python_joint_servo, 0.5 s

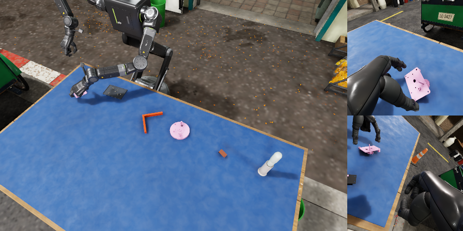R joints -32 130 17 135 46 -44 99, 409 -260 143, 0 0 -100, 100 -2 0, 5, tips 18 32 106, 18 62 108, 6 43 74, -10 40 66, -21 39 59. L joints 60 12 -56 64 62 -51 21, 605 -47 45, -17 -41 -89, -91 41 -2, 90, tips 15 5 125, 23 -99 125, 6 -99 126, -10 -40 66, -21 -39 59. Torso joints 253. Base. Camera 1108 990 1065, -51 -30 -81, -49 87 -1
right.servo_j([-0.566, 2.273, 0.304, 2.361, 0.802, -0.766, 1.727])
right.gripper.move(0.005)
right.move_thumb(0.018, 0.032, 0.106)
right.move_index(0.018, 0.062, 0.108)
right.move_middle(0.006, 0.043, 0.074)
right.move_ring(-0.010, 0.040, 0.066)
right.move_little(-0.021, 0.039, 0.059)
left.servo_j([1.054, 0.208, -0.985, 1.121, 1.090, -0.896, 0.358])
left.gripper.move(0.090)
left.move_thumb(0.015, 0.005, 0.125)
left.move_index(0.023, -0.099, 0.125)
left.move_middle(0.006, -0.099, 0.126)
left.move_ring(-0.010, -0.040, 0.066)
left.move_little(-0.021, -0.039, 0.059)
torso.move(0.253)
base.move(0.000, 0.000, 0.000)

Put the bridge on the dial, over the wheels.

right.move_ring(-0.010, 0.041, 0.066)
left.servo_j([1.043, 0.199, -0.993, 1.118, 1.067, -0.880, 0.370])
left.move_thumb(0.015, 0.006, 0.125)
left.move_index(0.023, -0.099, 0.126)
left.move_ring(-0.010, -0.040, 0.065)
